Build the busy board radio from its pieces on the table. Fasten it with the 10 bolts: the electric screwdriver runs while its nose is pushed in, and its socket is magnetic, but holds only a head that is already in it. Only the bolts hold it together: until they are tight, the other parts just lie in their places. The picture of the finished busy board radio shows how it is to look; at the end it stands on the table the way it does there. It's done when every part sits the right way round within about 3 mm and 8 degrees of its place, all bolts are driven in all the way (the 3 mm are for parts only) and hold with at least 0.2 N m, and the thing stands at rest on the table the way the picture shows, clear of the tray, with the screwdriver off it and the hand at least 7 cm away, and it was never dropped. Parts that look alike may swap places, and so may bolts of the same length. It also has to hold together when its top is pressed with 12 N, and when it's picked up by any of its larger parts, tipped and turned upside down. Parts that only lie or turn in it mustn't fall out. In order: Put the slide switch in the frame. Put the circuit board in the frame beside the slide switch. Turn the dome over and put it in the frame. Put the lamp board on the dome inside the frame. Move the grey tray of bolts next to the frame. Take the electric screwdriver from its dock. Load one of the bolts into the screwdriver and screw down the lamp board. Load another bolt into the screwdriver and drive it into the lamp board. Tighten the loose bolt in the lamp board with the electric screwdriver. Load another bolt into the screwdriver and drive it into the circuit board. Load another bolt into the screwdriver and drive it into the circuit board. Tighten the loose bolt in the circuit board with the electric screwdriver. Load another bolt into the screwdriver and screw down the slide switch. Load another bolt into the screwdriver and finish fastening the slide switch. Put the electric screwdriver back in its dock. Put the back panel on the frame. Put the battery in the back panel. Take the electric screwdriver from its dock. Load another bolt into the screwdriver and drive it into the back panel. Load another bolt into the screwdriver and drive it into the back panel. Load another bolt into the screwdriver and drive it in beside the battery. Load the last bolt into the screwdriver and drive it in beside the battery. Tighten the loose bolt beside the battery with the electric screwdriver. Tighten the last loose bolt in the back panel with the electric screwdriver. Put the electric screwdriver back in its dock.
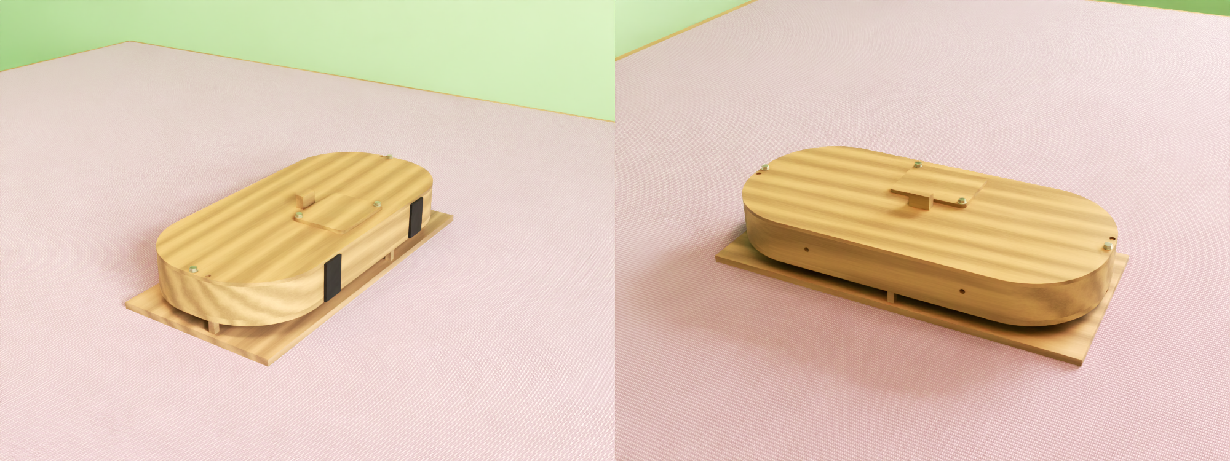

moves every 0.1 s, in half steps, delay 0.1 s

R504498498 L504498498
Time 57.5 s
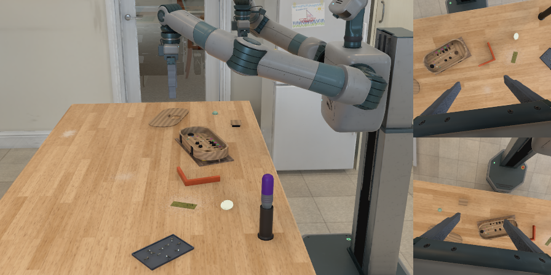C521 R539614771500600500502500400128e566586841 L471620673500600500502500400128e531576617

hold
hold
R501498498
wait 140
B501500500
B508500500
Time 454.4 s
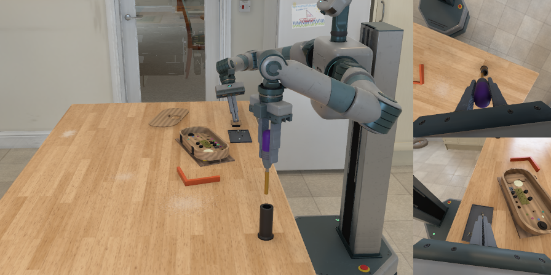C521 R534681770516576437401511487002e566638886 L542639568500600501552501415034e619607575

R503482511465480510500 L500478622510498503500e499484502
R502490508478488506500e517522507 L502490637512498502500
L504490643512498502500e496484502
Re498510499 L503494644514498503500
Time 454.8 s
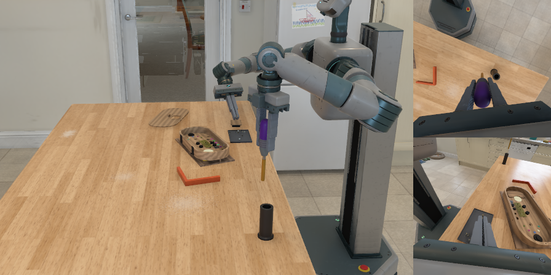C521 R534678772521562424404501473002e573642889 L542636585498600505553505415034e619606575

L501494643512498502500e486480504
L503496644514498503500
R502498501 L503494644512496502500
L502494646515496502500e468472507
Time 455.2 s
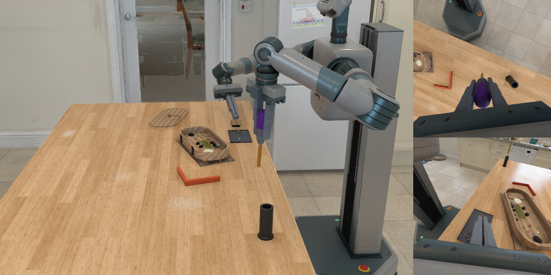C521 R534678772522561424404500472002e573642889 L542636608496599511554511417034e617605575

L501494648513498501500
L500494650515498502500
L500496650512498502500e450462515
L502498651514498503500
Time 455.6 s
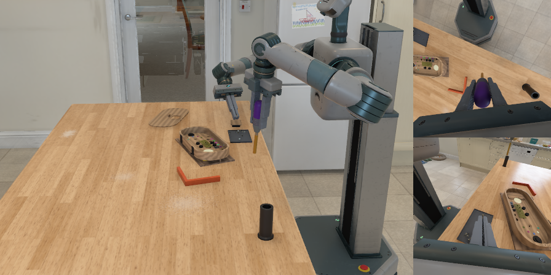C521 R534679772522561424404500472002e573642889 L541636632495598517555517418034e611600577

L504496647514498503500
L503494644514498503500
L502494642514496503500
L500498641512496502500
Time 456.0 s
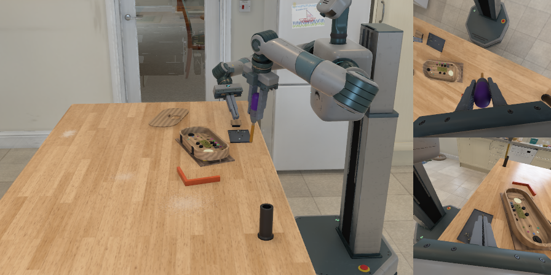C521 R534679772522561424404500472002e573643889 L541636655493597524556523421034e602594580

L499500640512498502500
L499498640514498503500e417454545
L498496641515498502500
L498494641515498502500
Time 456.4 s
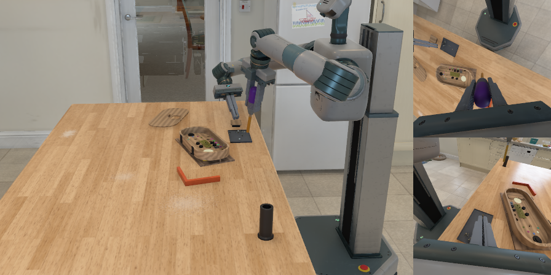C521 R534679772522561424404500472002e573643889 L541636678491595529557529423034e589587586

L499494642514498503500e410452569
L501496643514498503500
L500496645514498503500e411452583
L501494643515498502500
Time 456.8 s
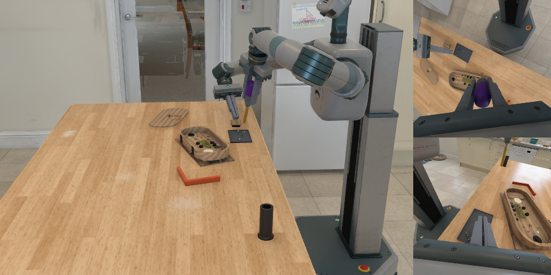C521 R534679772522561424404500472002e573643889 L541636701489593535558535426034e575578597

L501494643515498502500
L502494642513498501500e416460602
L501496639512498502500
L500498633512498502500
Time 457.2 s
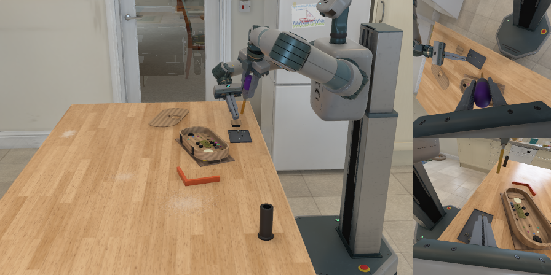C521 R534679772522561424404500472002e573643889 L540635724488590541559540430034e560571612

L500506622512498502500e436478600
L499516603
L498528580508500502500
L496540560
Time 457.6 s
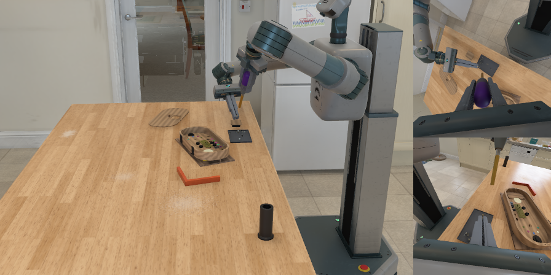C521 R534679772522561424404500472002e573643889 L540637744487588546559544432034e550565629

L494546543
L493546533
L495542525e473522531
L496532519
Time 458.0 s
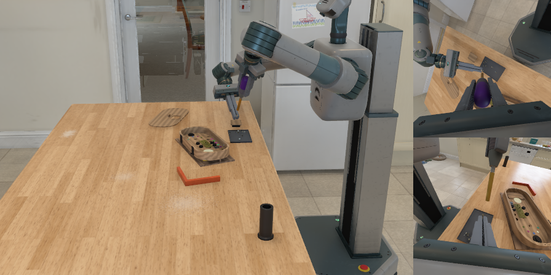C521 R534679772522561424404500472002e573643889 L539644752486587547559546433034e543568638

L499520511
L500508504
hold
L503498499
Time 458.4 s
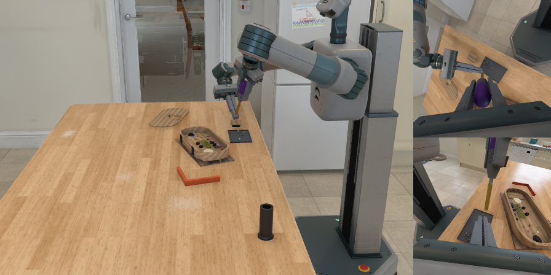C521 R534679772522561424404500472002e573643890 L538649755486587548559546433034e541570641

hold
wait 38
L503496499500500500490
L504498500
L504500505
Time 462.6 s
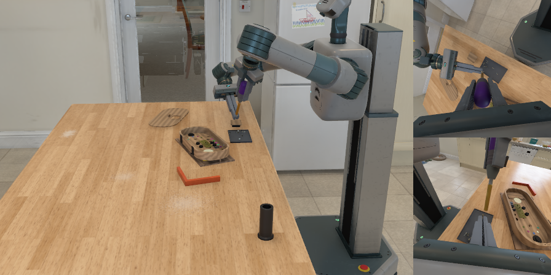C521 R534679772522561424404500472002e573643890 L538649755486587548559546433034e541570641

L507504508
L509506512
L507508511
R503496499 L505506507
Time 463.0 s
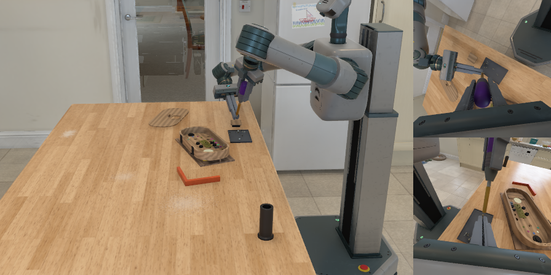C521 R534679772522561424404500472002e573643890 L539650757486587547559546433034e540570643

L502506504502500501500
L501504503
L502506504
L502506504
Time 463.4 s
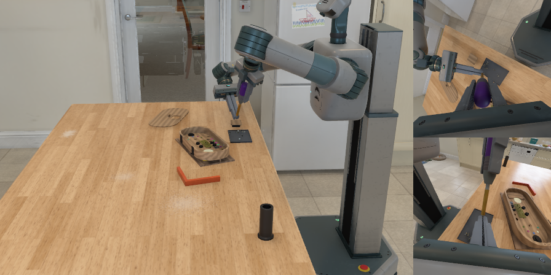C521 R534679772522561424404500472002e573642890 L539651758486587548559546433034e539571644

R502496497 L501508505
L501508505
L500508504
hold
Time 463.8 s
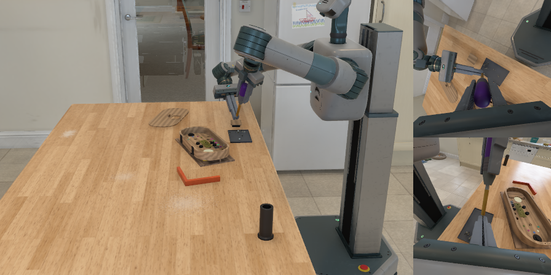C521 R534679773522562424404500472002e573642890 L539652759486587548559546433034e538571645

L501506503
hold
hold
hold
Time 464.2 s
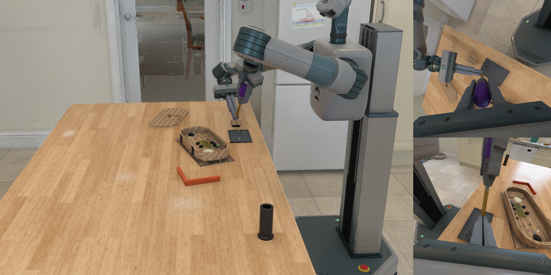C521 R534679773522562425404500472002e573642890 L539653759486587548559546433034e538572646

L503500499
L503494495
L503492495
L503492495
hold
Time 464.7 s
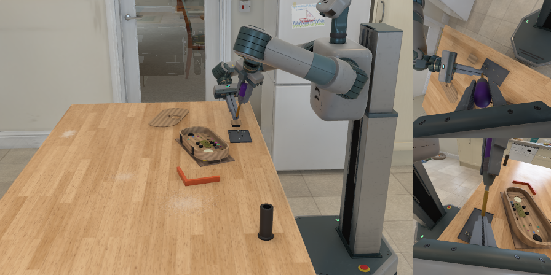C521 R534679773522562424404500472002e573642890 L539652759486587548559546433034e538572645

hold
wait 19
L504496498
hold
L502494497
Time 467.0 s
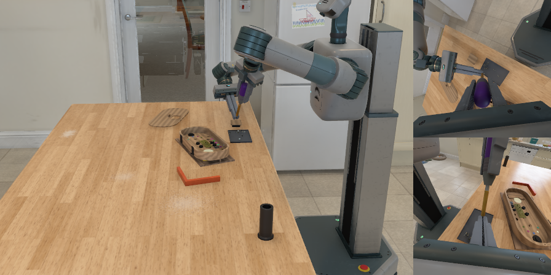C521 R534678772522561424404500472002e573642890 L539652759486587548559546433034e538571645

hold
hold
hold
hold
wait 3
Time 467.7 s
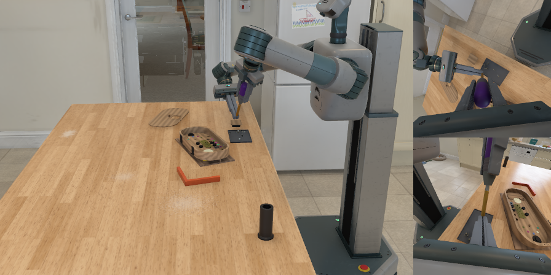C521 R534678772522561424404500472002e573642890 L539652758486587548559546433034e538571645

hold
L504496498
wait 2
L502494497
hold
R501500498502500501500
hold
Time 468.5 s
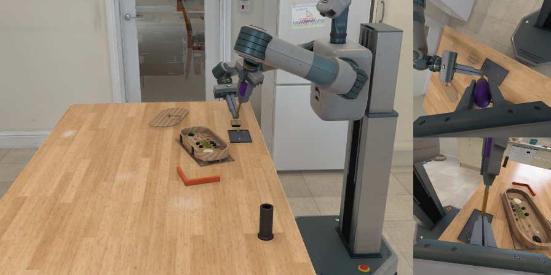C521 R534678772522561424404500472002e573642890 L539652758486587548559546433034e538571645

R503500499
L504496498
hold
hold
hold
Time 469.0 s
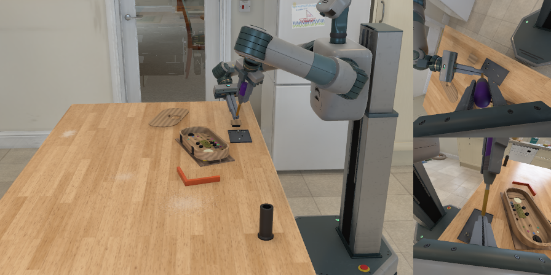C521 R534679772522561424404500472002e573642890 L539651758486587548559546433034e539571644

hold
L502496497
L503494495
L504490493
L507486492e507490495
R502498497498500499500 L505486491
R502496497496500500500 L504486493
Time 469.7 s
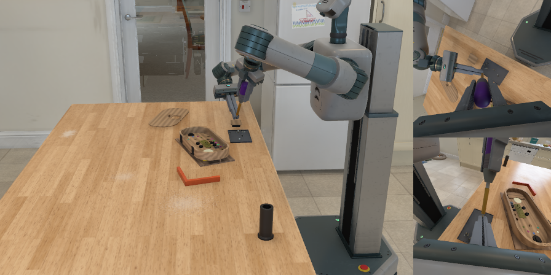C521 R534678772522561424404500472002e573642890 L539650758486587548559546434034e539571644

R503496495
R502496497494500499500 L502492497
hold
R502498497
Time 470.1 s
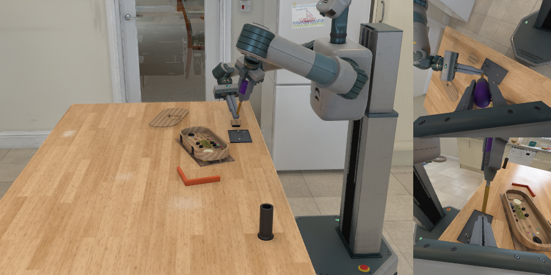C521 R535678772522559422404500472002e573643890 L539649757486587548559546433034e540569643

hold
hold
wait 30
L503500499
L503504499
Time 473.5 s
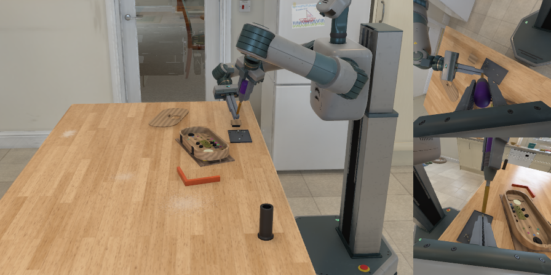C521 R535678772522558422404500472002e574643890 L539649757486587548559546433034e540569643

L502508501
L502510501
L502508501
hold
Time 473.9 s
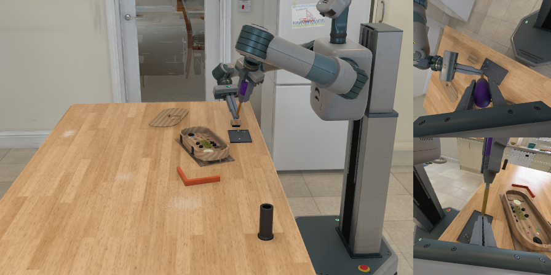C521 R535678772522558422404500472002e574643890 L539651757486587548559546433034e539570643

L504502498
L505502496
L504502498
L504500500
